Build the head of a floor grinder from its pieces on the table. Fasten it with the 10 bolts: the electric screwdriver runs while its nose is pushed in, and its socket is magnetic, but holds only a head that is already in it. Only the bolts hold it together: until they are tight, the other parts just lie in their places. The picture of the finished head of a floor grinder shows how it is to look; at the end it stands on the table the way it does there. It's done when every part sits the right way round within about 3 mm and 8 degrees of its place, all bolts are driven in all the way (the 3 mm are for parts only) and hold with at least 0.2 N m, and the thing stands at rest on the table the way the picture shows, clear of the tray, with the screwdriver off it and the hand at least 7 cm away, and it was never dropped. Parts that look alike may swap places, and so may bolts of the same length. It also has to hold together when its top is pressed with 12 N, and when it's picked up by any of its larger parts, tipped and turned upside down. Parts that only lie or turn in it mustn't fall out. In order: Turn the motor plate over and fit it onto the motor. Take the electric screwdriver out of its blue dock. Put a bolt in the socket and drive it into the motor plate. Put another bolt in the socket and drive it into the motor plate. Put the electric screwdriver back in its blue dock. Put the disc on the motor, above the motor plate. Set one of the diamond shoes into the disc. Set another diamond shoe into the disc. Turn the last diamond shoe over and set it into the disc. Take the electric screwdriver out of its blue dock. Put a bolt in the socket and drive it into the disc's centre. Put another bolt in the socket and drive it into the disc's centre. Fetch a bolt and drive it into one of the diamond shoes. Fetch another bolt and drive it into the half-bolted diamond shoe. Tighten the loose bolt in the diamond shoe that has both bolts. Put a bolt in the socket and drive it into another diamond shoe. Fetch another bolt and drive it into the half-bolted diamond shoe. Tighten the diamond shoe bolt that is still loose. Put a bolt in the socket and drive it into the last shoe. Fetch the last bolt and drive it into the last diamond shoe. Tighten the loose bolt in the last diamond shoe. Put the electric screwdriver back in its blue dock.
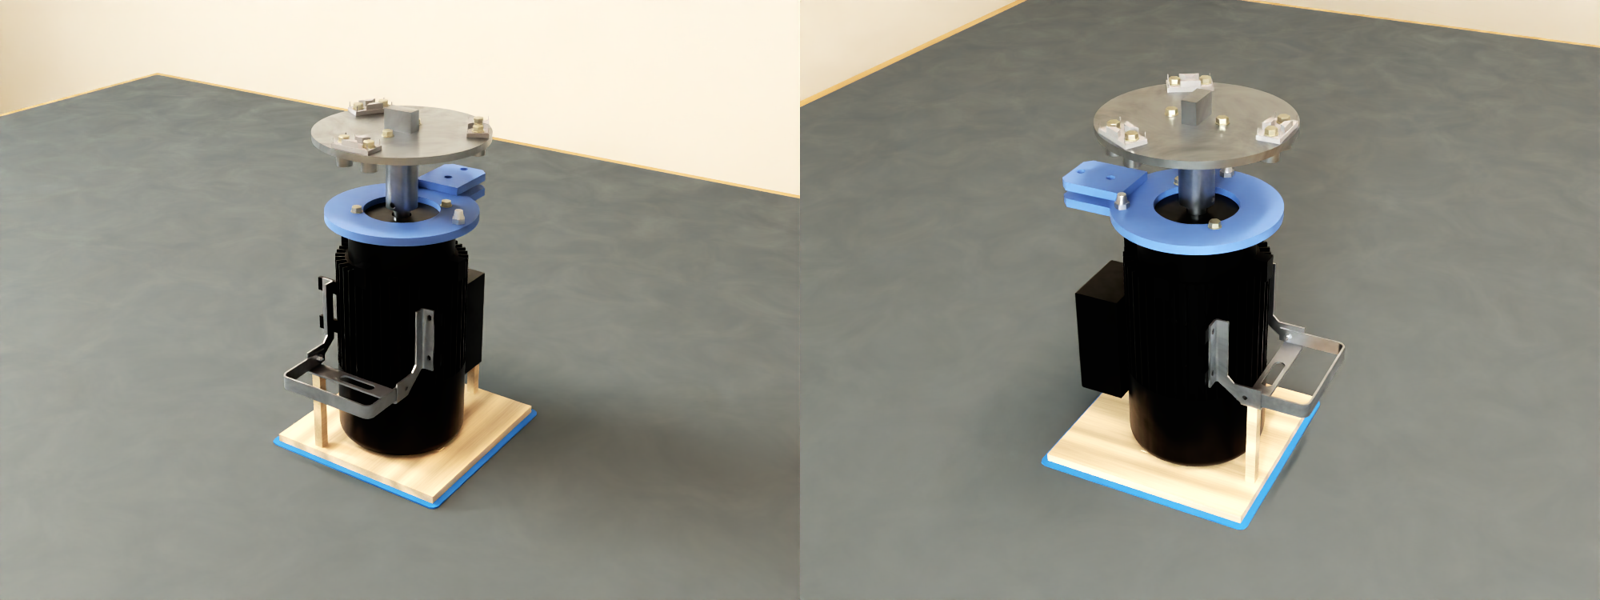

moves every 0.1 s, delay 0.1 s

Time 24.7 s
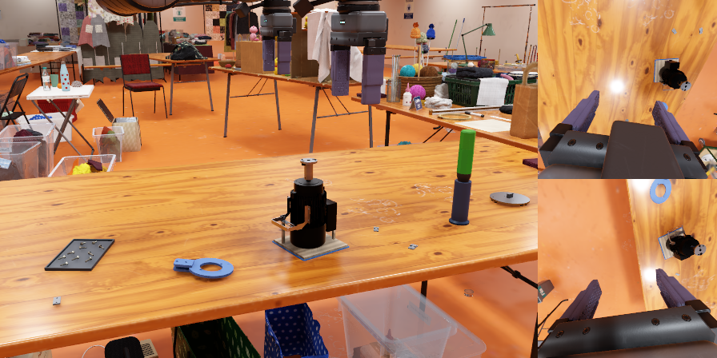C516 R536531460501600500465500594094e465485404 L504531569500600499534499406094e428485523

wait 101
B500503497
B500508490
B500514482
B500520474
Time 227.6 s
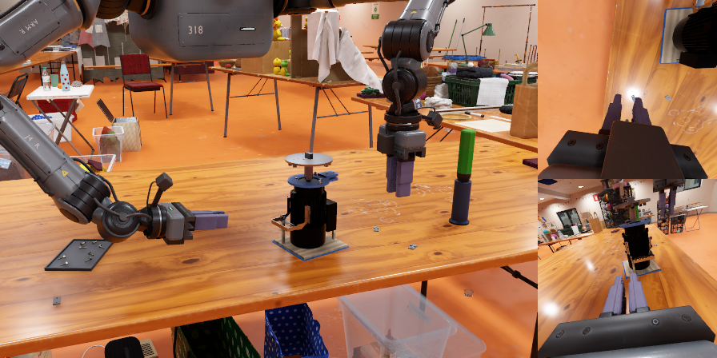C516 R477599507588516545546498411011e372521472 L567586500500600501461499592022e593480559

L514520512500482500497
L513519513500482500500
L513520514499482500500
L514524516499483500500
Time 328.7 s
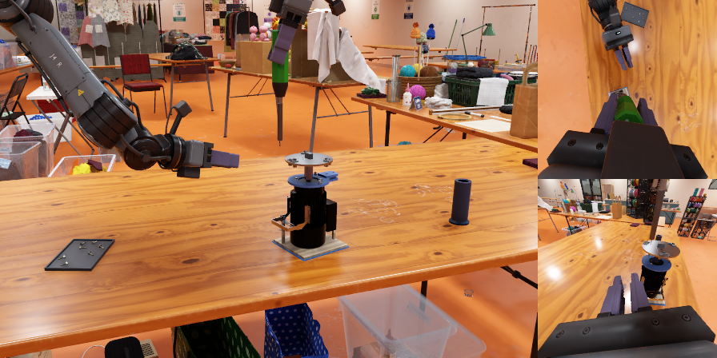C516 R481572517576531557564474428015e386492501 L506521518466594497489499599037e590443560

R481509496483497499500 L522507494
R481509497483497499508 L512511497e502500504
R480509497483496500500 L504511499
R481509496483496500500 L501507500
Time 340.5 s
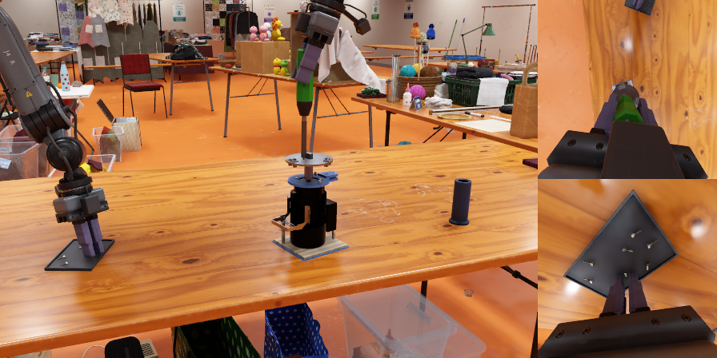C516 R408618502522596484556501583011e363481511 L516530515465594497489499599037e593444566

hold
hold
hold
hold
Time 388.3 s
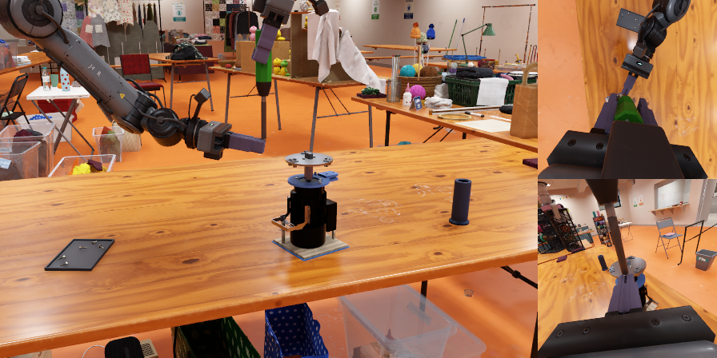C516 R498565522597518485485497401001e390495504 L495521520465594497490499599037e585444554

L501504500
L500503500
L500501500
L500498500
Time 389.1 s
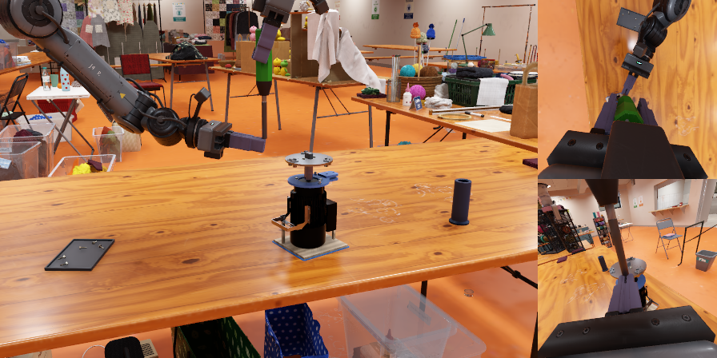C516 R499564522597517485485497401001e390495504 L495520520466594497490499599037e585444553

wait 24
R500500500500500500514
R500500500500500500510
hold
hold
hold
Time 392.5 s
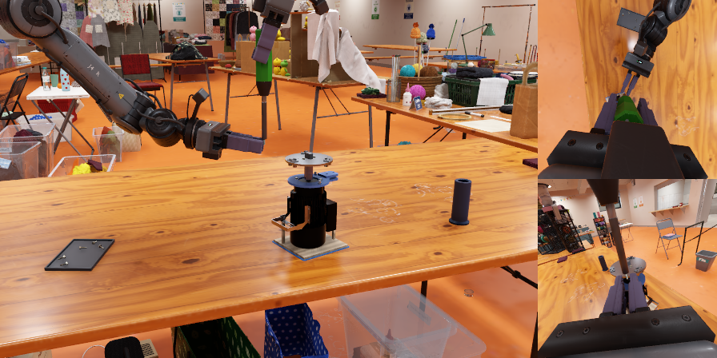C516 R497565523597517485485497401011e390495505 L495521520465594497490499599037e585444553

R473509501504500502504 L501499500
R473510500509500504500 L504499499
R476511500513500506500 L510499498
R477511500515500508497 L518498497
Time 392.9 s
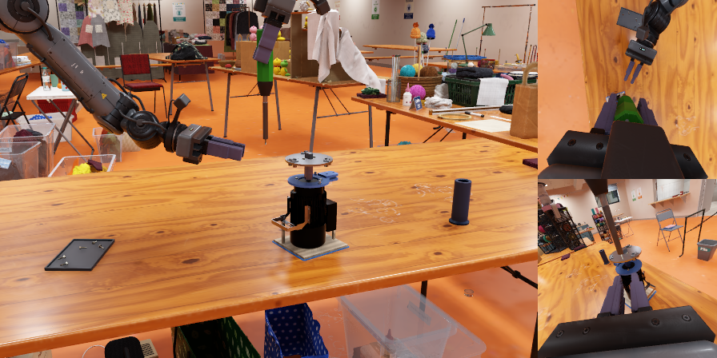C516 R486569523596523487485507401015e384492505 L496521520465594497490499599037e586444554

R479510500515500509500 L525499495
R480510500515501509500 L534499493
R480511500516502509500 L540499492
R479511501516502509500 L542499493500499499500e515487523
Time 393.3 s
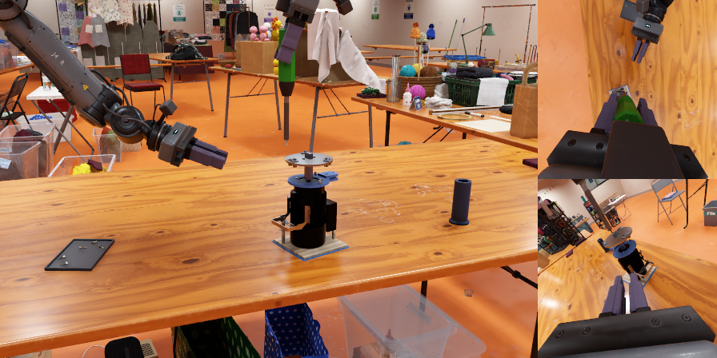C516 R476573523592538493482528406012e377487500 L509520517465594497490499599037e591442561

R479510501515502509500 L540500493
R479510501515503509500 L534500493
R480510501515504510500 L526502495
R479511500514504510500 L517507496
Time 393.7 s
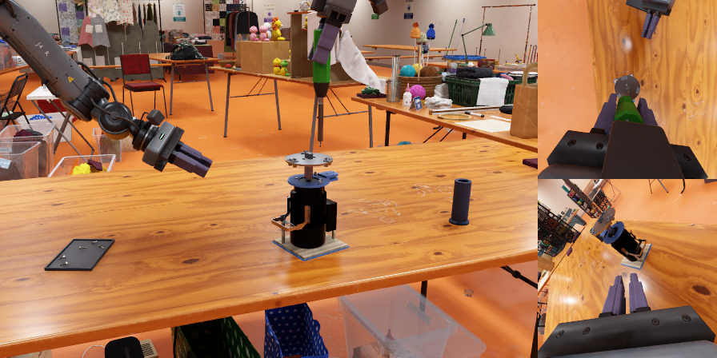C516 R467578524586551500472546416012e372481497 L526521515466594497489499599037e597437570

R479510499514504510500 L510511498
R479510500514505511500 L504510500
R479509500513505511504 L501507500
R479509500513505511500
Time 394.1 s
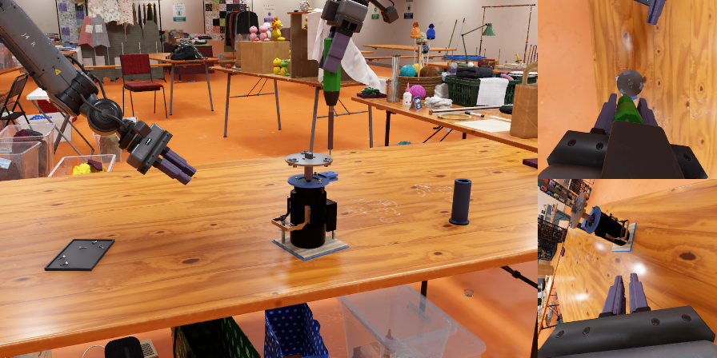C516 R457582524577564507458557430012e368477494 L529525514466594497489499599037e597439573

R478510499512506511500 L500500500
R478510500512507511500
R478509501512507512504
R479509500511507512497
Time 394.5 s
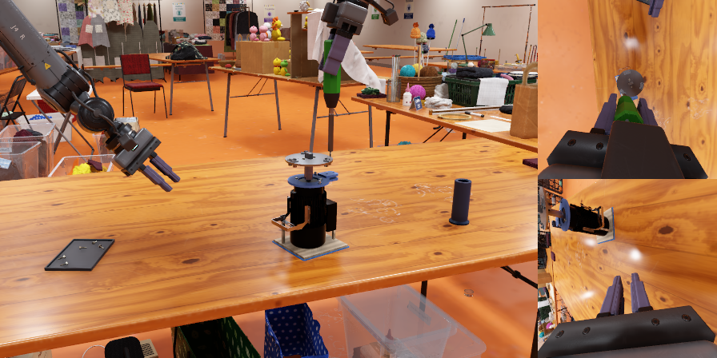C516 R448586524566574513442561446016e366473491 L529526514466594497489499599037e597439573

R478509500511507512500
R478509501511508512500
R478509500510509513500
R478509500509508513500
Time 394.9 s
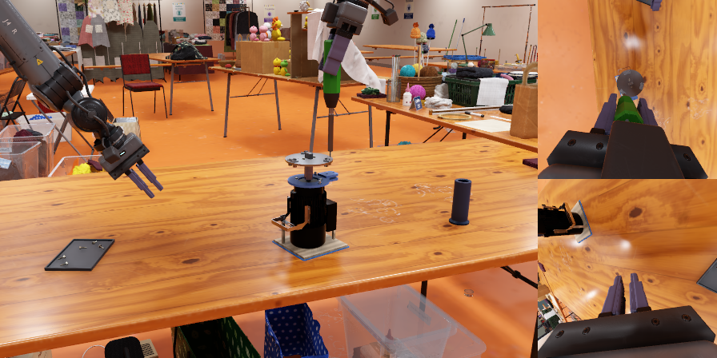C516 R438590524553583519425556464013e364470490 L529526514466594497489499599037e597439573

R478508500509508513500e501497494
R478509500508509513500
R478509500508509513500
R478509501508509514500
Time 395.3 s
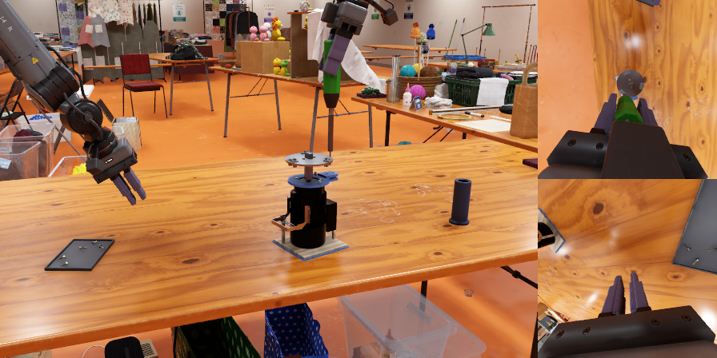C516 R428594524539589524412543482013e364468488 L529526514466594497489499599037e597439573

R478509499507510514500
R478508500506510514500
R477508501505509514500
R478508500505510514500
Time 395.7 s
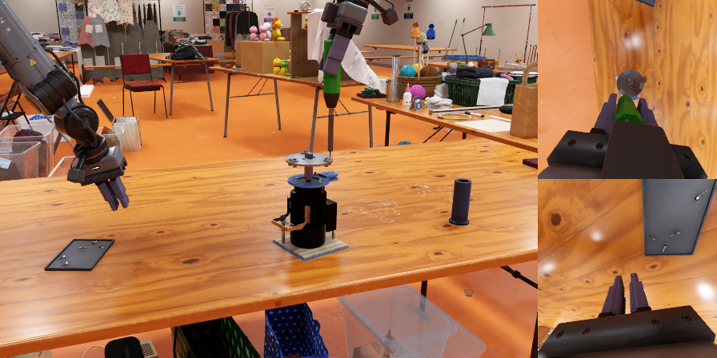C516 R418598524523593529403524500013e365468487 L529526514466594497489499599037e597439573

R478510499505510514500
R476516499503508513500
R478521500502506510503
R484526501
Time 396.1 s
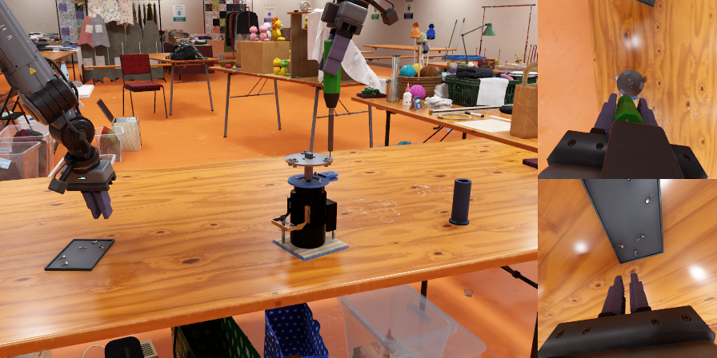C516 R408604524509594532401504515013e367471488 L529526514466594497489499599037e597439573

R491527500500501501497
R496520501
R499511500
R500505499
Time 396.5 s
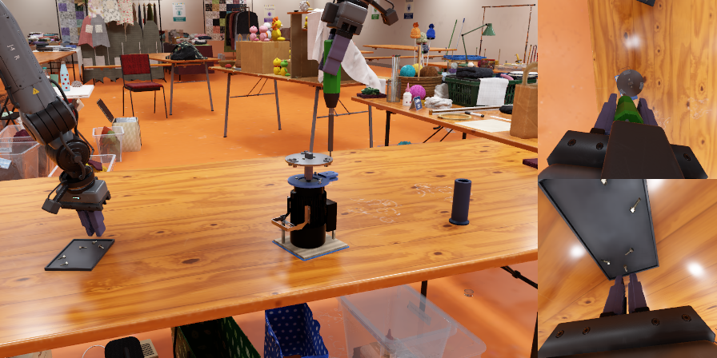C516 R404614524507594533401502517010e371478492 L529526514466594497489499599037e597439573

hold
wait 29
L500500500
L499500499
L499500499
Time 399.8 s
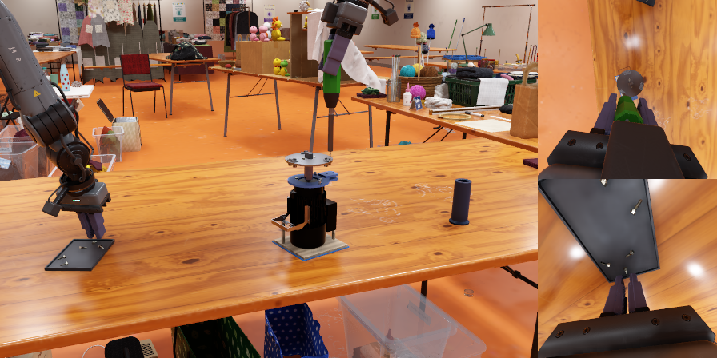C516 R404615524507594533401502517010e372479492 L529526514466594497489499599037e597439573

L500500500
L501501501
L500501500
L500501500
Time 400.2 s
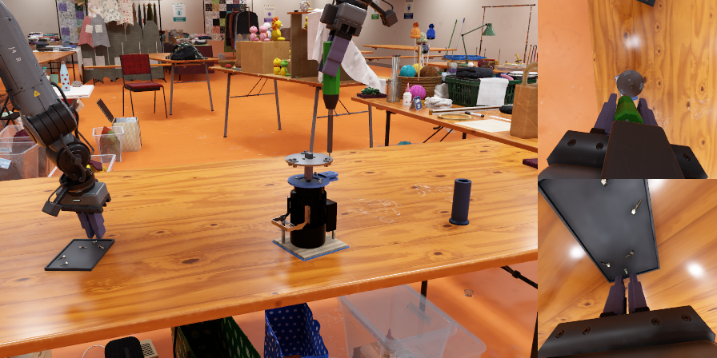C516 R404615524507594533401502517010e372479492 L529527514466594497489499599037e597440572

L500501500
hold
hold
hold
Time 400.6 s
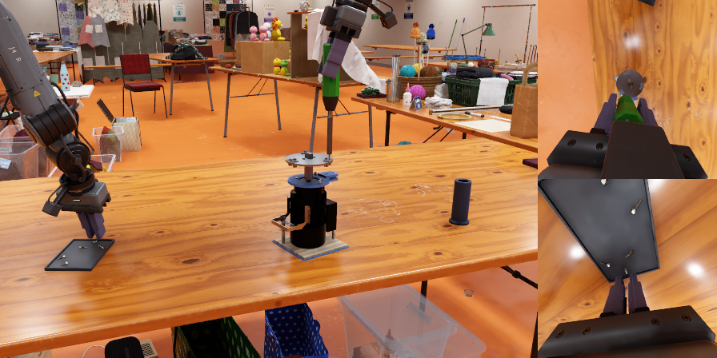C516 R404615524507594533401502517010e372479492 L529528514466594497489499599037e597440572

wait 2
L500500499
L500501499
L500501499
L500501500
L500501500
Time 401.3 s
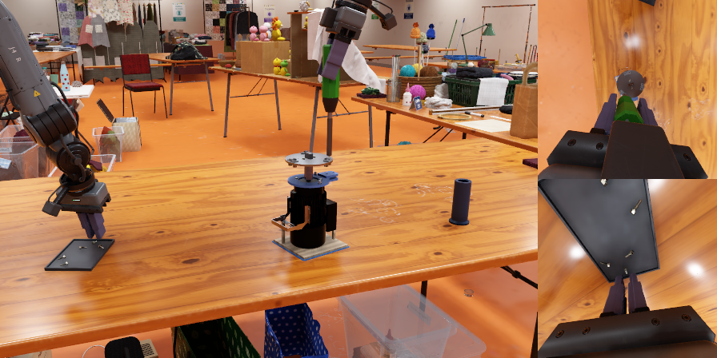C516 R404615524507594533401502517010e372479492 L529528514466594497489499599037e597441572

hold
L500500499
hold
L500500500
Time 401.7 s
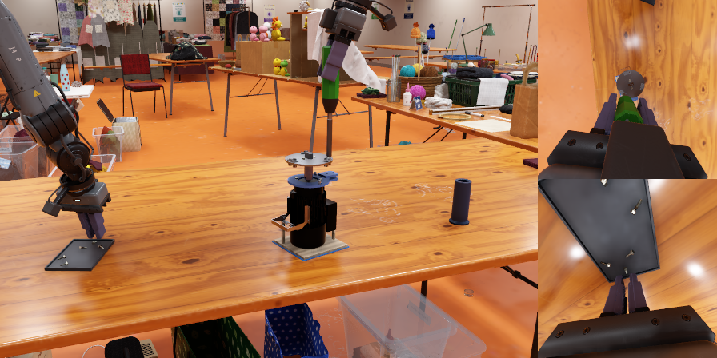C516 R404615524507594533401502517010e372479492 L529529514466594497489499599037e596441572

hold
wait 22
L500501500
R500502500 L501502500
R499503500500499500500 L500504500
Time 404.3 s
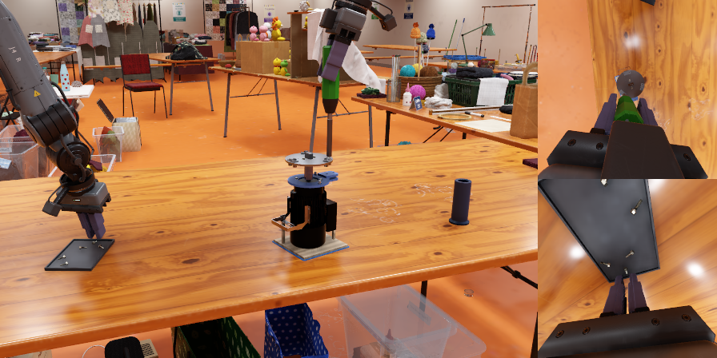C516 R404615524507594533401502517010e372479492 L529529514466594497489499599037e596441572

R499503500 L500505500
R500503500 L500504500
R500503500
R500502500 L500503500
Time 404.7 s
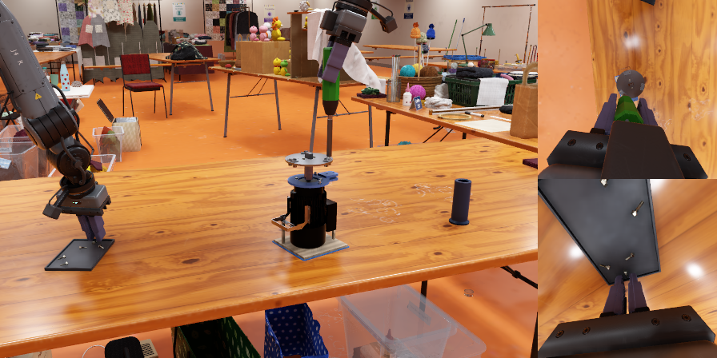C516 R404617524507594533401502516010e373480492 L529530514466594498489499599037e596441572

R499502500 L500504500499500500500
R499502500500500500497
R499501500500500500504
hold
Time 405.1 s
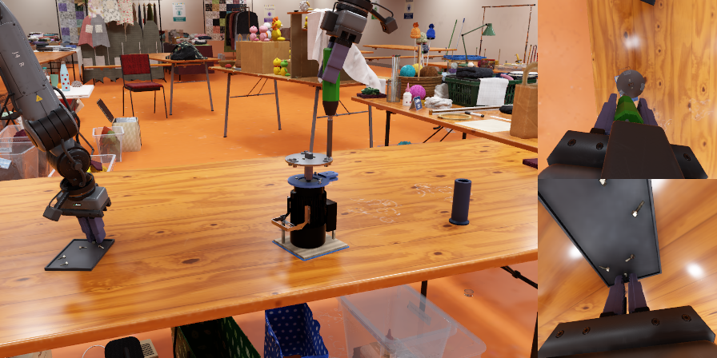C516 R404618524507594533401502516010e374480493 L529530514466594497489499599037e596442572

R500500500
L500502500
L500500500
L500499500
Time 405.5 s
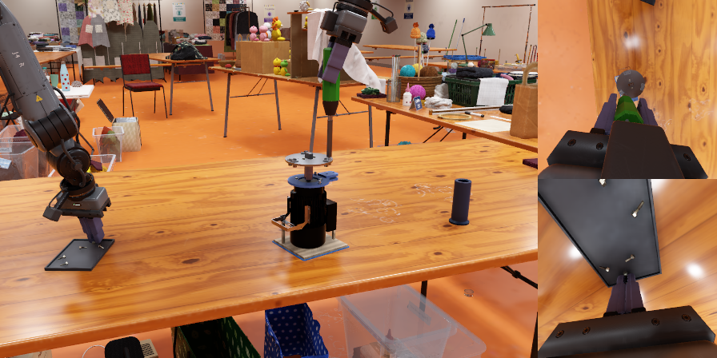C516 R404618524507594533401502516004e374481493 L529530514466594497489499599037e596442572

R499500498497500501500
R499501496495500501500 L500500500
R499501496495500501500
R499500496495500501500
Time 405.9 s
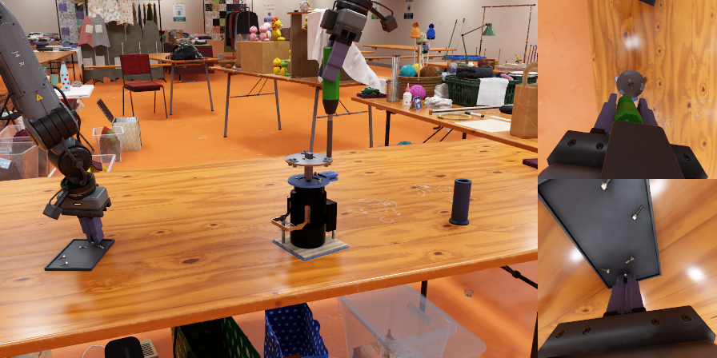C516 R404618523506596528401501516004e373480493 L529529514466594497489499599037e596441572

R499500496495500501500
R499501496495500501500
R499501496495500501500
R499501497493500501500
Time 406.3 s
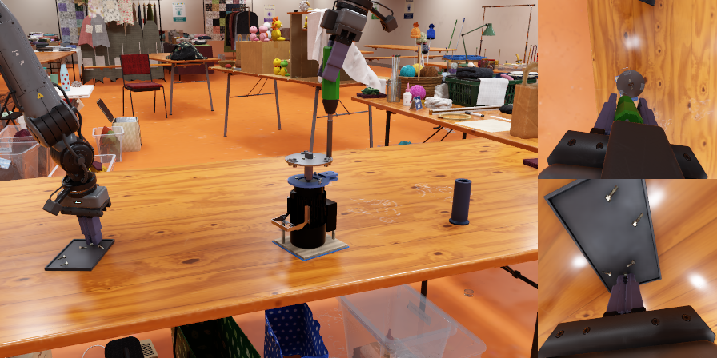C516 R403618521504598521401501516004e372480494 L529529514466594497489499599037e596441572

R500502498487500502500
R500502500487500503500
R500501501493500502500 L500501500
R501501497
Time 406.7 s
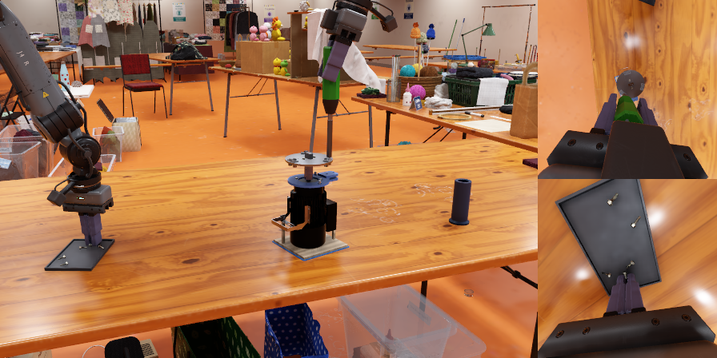C516 R403619521501600506401500516004e371481497 L529529514466594497489499599037e596441572

R500501498
R500501499
hold
R500501499500500500495
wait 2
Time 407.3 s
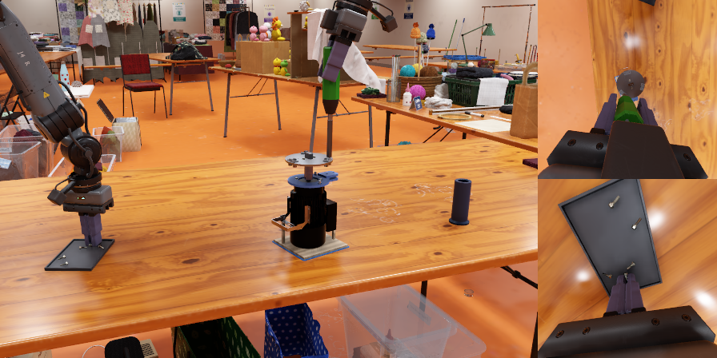C516 R403619520501600505401500516004e371481497 L529529514466594497489499599037e596441572

hold
hold
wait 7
L500499499
L500498499
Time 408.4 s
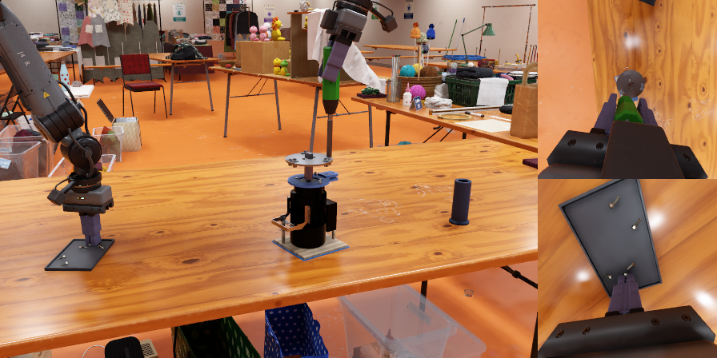C516 R403619520501600505401500516001e371481497 L529529514466594497489499599037e596441572

L500497499
L500496499
hold
hold
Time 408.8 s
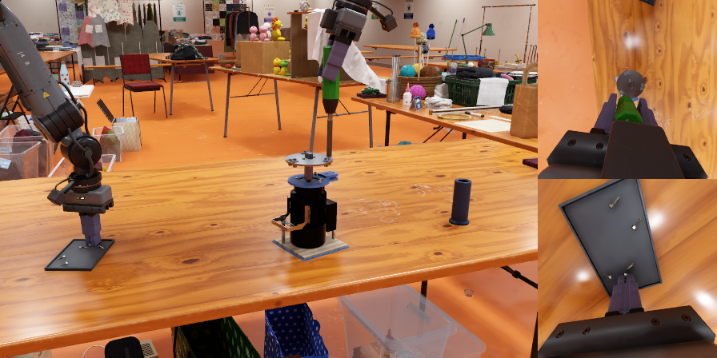C516 R403619520501600505401500516001e371481497 L529529514466594497489499599037e596441572

hold
hold
hold
hold
hold
hold
L500499500
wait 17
L501499501
hold
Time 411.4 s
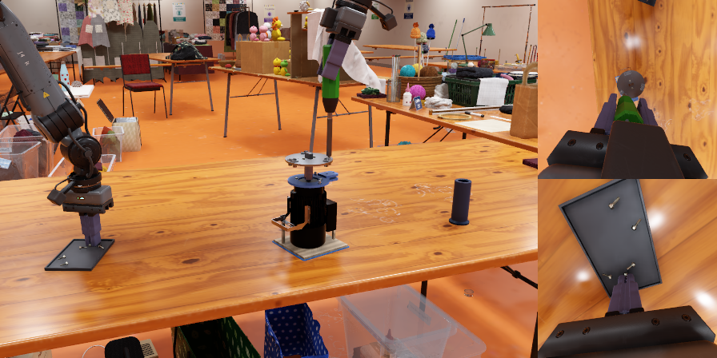C516 R403619520501600505401500516001e371481497 L529528514466594497489499599037e597441572

hold
L500500500
L500501500
Le500497498
L500500500
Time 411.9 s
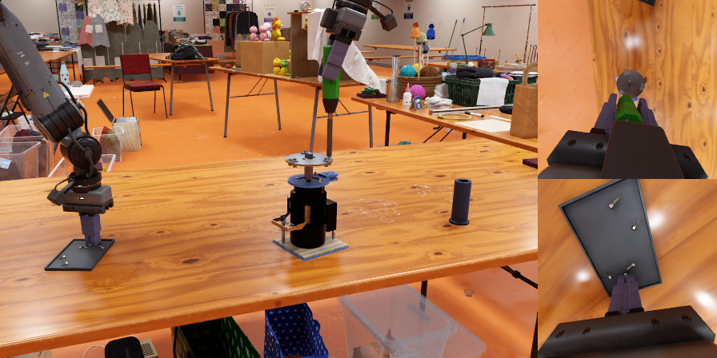C516 R403619520501600505401500516001e371481497 L529529514466594497489500599037e597441573

hold
hold
hold
hold
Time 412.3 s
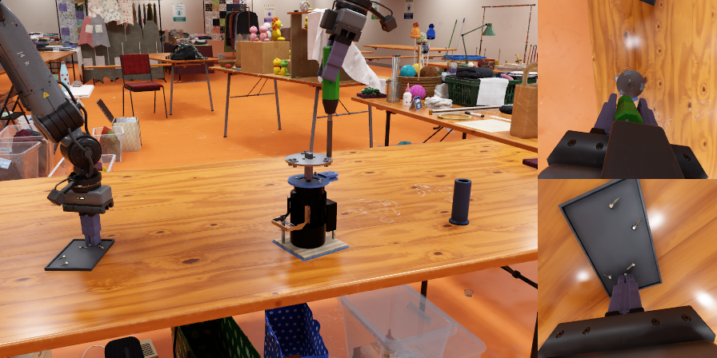C516 R403619520501600505401500516001e371481497 L529529514466594497489499599037e597440572

L500500500
L501502500
L501503500
L500504500
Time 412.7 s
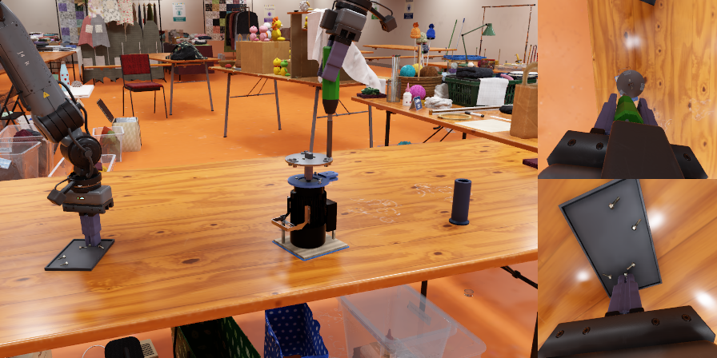C516 R403619520501600505401500516001e371481497 L529529514466594497489499599037e597441572

L500504500
hold
hold
hold
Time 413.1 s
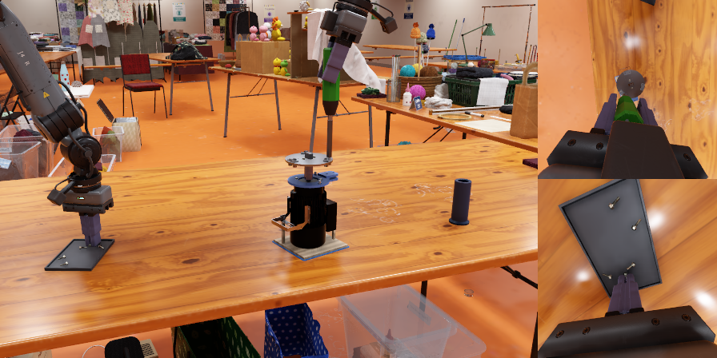C516 R403619520501600505401500516001e371481497 L529530514466594497489499599037e596441572

L500503501
hold
hold
L500503500
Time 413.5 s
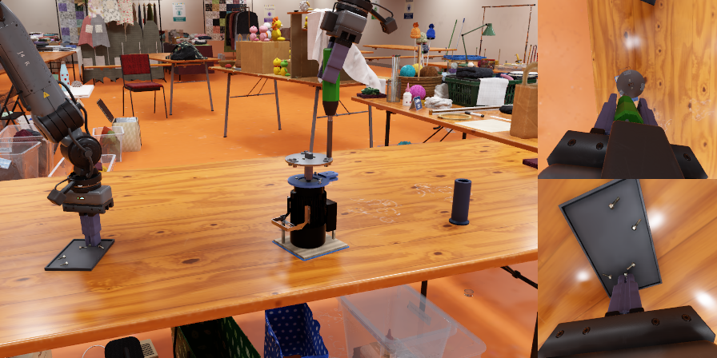C516 R403619520501600505401500516001e371481497 L529530514466594497489499599037e596441572

hold
hold
L500501501
L500498501
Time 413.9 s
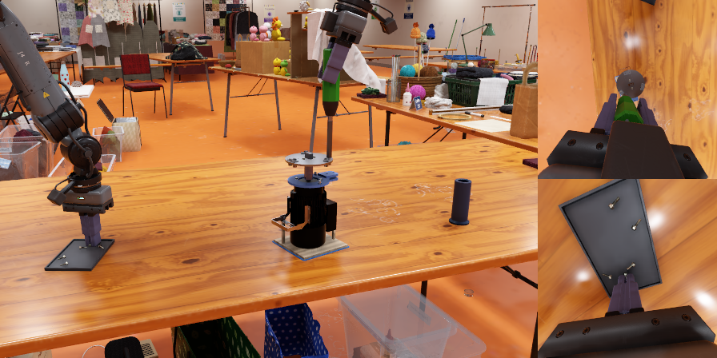C516 R403619520501600505401500516001e371481497 L529530514466594497489499599037e596441572

L500498500
hold
L500499500
hold
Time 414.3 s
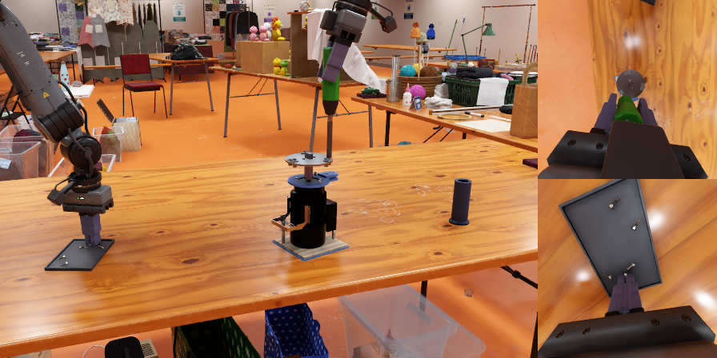C516 R403619520501600505401500516001e371481497 L529530514466594497489499599037e597441572

hold
hold
hold
R501499500 L500498500
